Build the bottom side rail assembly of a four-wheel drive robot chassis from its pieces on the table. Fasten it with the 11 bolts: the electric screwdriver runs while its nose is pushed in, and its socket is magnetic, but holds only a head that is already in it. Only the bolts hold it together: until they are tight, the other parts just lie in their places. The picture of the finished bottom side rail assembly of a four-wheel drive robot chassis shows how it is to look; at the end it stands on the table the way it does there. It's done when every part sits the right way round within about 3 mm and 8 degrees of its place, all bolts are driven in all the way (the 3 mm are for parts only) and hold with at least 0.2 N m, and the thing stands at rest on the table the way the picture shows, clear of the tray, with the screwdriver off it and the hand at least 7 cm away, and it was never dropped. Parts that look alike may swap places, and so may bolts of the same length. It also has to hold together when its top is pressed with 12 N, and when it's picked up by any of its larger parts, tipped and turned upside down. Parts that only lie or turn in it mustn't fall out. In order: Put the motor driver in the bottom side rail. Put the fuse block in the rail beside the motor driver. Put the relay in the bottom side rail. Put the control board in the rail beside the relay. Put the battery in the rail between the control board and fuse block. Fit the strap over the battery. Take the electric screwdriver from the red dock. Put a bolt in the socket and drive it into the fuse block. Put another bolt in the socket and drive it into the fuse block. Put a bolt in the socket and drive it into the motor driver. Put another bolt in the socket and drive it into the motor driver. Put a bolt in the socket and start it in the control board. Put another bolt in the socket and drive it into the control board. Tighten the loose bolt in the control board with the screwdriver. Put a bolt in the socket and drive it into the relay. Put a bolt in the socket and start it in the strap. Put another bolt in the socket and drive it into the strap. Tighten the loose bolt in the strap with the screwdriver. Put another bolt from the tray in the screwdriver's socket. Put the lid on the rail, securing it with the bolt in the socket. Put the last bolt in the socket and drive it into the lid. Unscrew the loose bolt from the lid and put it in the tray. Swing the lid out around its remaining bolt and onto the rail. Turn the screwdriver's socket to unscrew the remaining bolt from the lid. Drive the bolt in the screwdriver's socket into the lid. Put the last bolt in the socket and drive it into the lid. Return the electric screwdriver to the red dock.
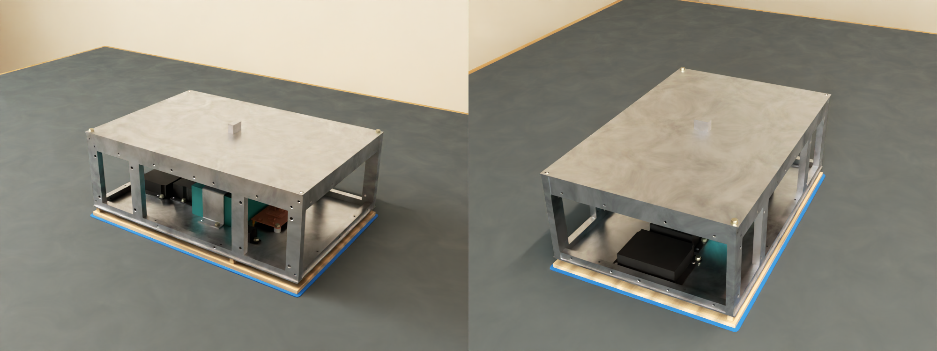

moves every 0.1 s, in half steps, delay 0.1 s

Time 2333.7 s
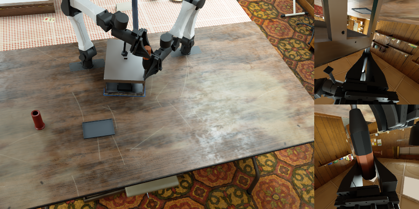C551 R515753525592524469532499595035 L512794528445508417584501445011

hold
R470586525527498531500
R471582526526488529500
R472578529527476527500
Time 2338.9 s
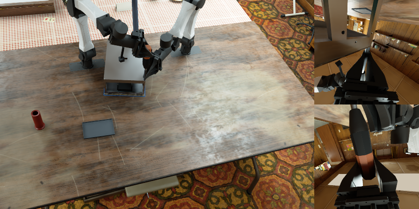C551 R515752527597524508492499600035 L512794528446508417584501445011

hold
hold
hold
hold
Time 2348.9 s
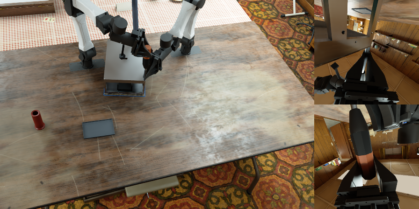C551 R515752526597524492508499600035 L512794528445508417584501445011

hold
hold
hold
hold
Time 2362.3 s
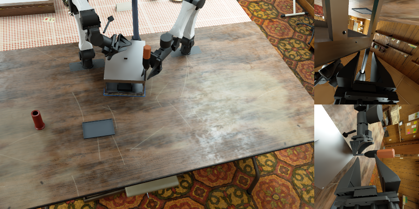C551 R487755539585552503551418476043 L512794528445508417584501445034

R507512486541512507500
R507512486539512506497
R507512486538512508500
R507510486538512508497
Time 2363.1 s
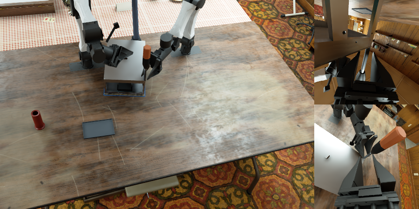C551 R490760534581556518551448431031 L512794528445508417584501445034

R513520482538512510500
R515522483538512513497
R517526484538512513500
R523534480538512514497
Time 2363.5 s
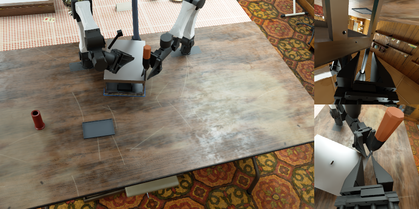C551 R493764530579556525547470417025 L512794528445508417584501445034

R530542480535510515500
R534548481529508514500
R531550487522506513500
R527544491513506509500
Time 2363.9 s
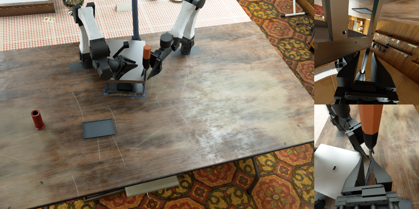C551 R498771526576556533543494410022 L512794528445508417584501445034

R521532495506504505500
R513518497503502504500
hold
hold
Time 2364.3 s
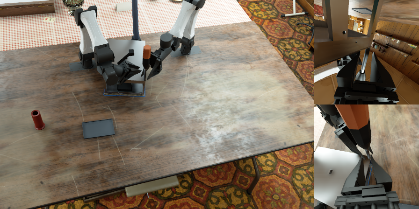C551 R502777525574557534541502409022 L512794528445508417584501445034

hold
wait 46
R504504500
R508504502
R510504503
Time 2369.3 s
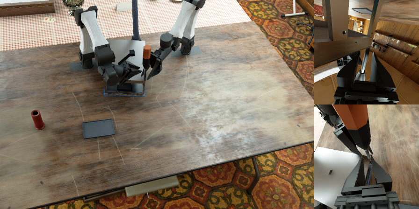C551 R503777525574557535541502409022 L512794528445508417584501445034

R512502504
R512502504
R512502504499500502500
R512500504
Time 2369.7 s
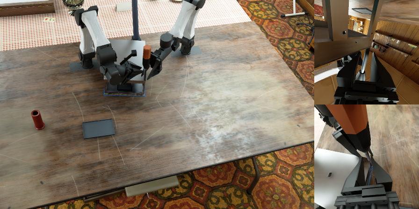C551 R505778526574557535541503409022 L512794528445508417584501445034

R513500505
R513500505
R512500504
R510500503
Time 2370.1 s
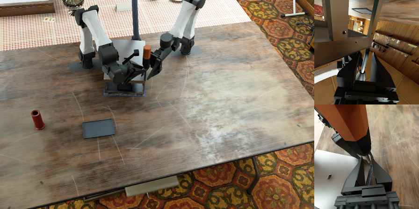C551 R507778527574558535541503409022 L512794528445508417584501445034

hold
hold
R500500500497500501500
hold
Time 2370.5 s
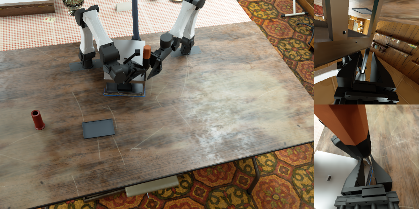C551 R508778527574558535541503409022 L512794528445508417584501445034

hold
R500502500500500500500
hold
R500500500
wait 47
R498498499
R497496496
hold
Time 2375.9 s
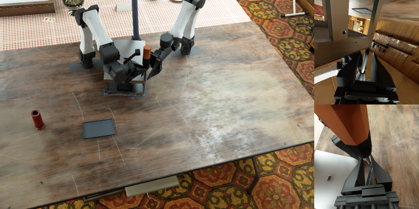C551 R508778527573558535541502409022 L512794528445508417584501445034

R499496497
hold
R500500500
hold
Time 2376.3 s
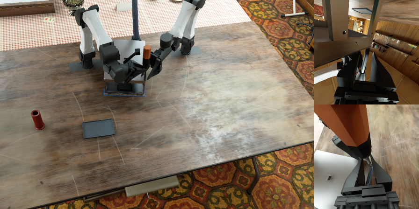C551 R508777527573558535542502409022 L512794528445508417584501445034

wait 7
R500500500500500500497
R500500500500500500496
hold
R501500498500500500497
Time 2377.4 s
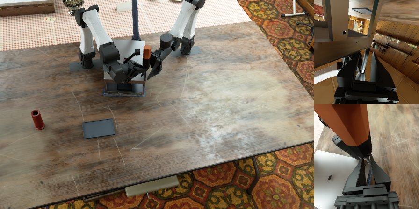C551 R508777527573558535542502409018 L512794528445508417584501445034

hold
R501500498500500500496
R501500498500500500509
R501496498499500497497
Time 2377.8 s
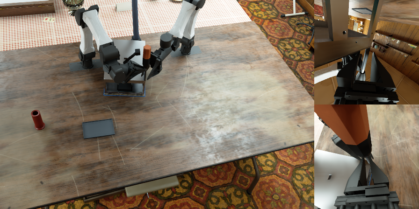C551 R508777527573559535542503409014 L512794528445508417584501445034

R503496499499500497497
R500500500500500500497 L500500500500500500500
hold
hold
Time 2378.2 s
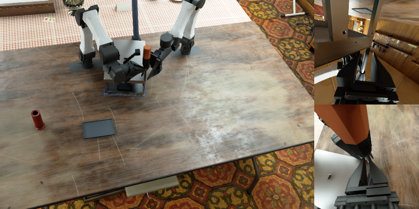C551 R508778527573559535542502409010 L512794528445508417584501445034

hold
hold
hold
hold
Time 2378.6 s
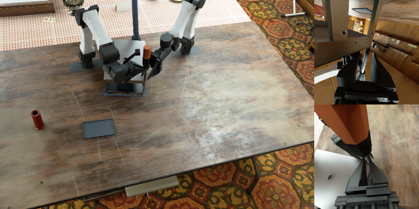C551 R508778527573559535542503409010 L512794528445508417584501445034

hold
hold
hold
hold
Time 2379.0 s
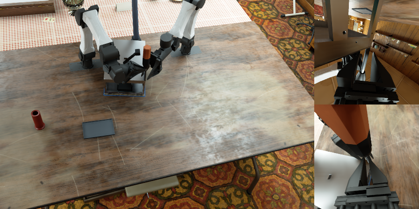C551 R508778527572559535542503409010 L512794528445508417584501445034

hold
hold
hold
hold
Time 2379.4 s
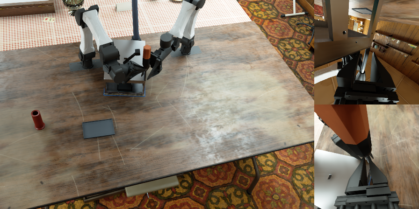C551 R508778527572559535542503409010 L512794528445508417584501445034

hold
hold
hold
hold
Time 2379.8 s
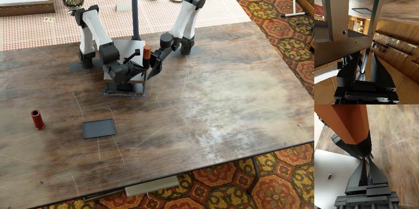C551 R507778527572559535542503409010 L512794528445508417584501445034

hold
hold
hold
hold
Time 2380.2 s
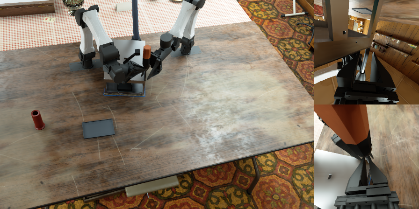C551 R507778527572559535542503409010 L512794528445508417584501445034

hold
hold
hold
hold
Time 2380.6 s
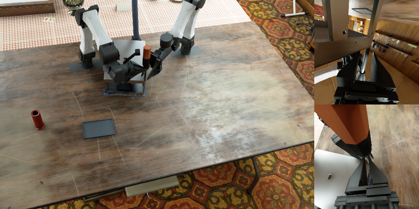C551 R507778527572559535542503409010 L512794528445508417584501445034

hold
hold
hold
hold
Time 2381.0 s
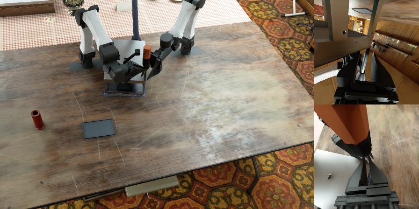C551 R507778527572559535542503409010 L512794528445508417584501445034

hold
hold
hold
hold
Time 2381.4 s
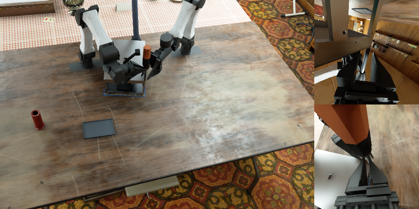C551 R507778527572559535542503409010 L512794528445508417584501445034

hold
hold
hold
hold
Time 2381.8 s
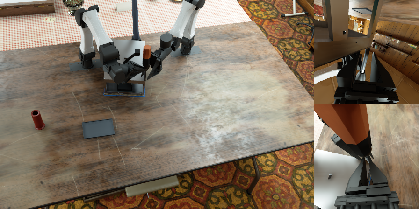C551 R507778527572559535542503409010 L512794528445508417584501445034

hold
hold
hold
hold
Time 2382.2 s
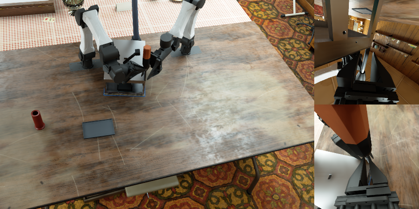C551 R507778527572559535542503409010 L512794528445508417584501445034

hold
hold
R503498499500500500497
R503498499500500500509
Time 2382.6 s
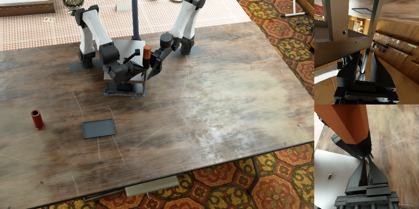C551 R507778527572559535542503409010 L512794528445508417584501445034

R501498498
R501498498499500497500
hold
hold
